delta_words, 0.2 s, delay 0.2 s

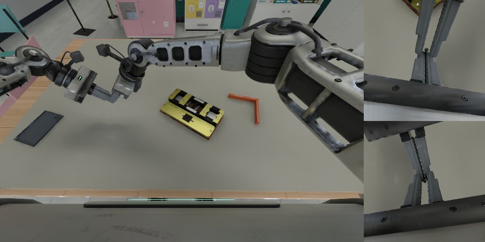R -239 343 332, -67 74 0, 0 0 100, 12. L -256 359 332, 70 71 0, 0 0 -100, 2. Base. Head 0 57. Camera 464, 0 84 55, 100 0 0

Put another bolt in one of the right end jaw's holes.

R right 0 close 11 L right 0 open 1 B500500500
